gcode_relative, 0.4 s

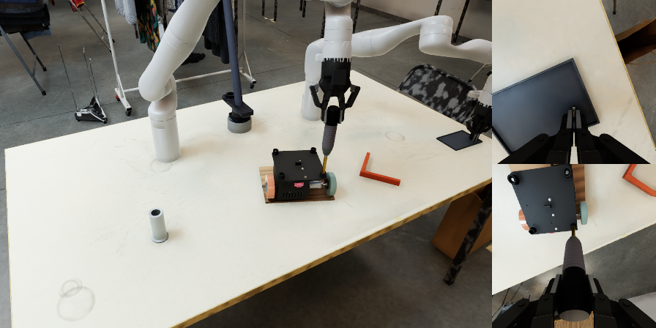R 515 15 305, 30 -16 -94, 50 87 1, 33. L 525 770 28, 0 0 -100, 45 89 0, 2. Camera 1190 -627 787, -71 39 -59, 48 88 1

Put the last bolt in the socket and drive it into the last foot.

T1 G91 G1 X-0.2 Y0.1 Z5.5 A0.0 B0.0 C0.0 S23.6
T2 G91 G1 X-0.2 Y-1.3 Z8.4 A0.0 B0.0 C-1.0 S0.0
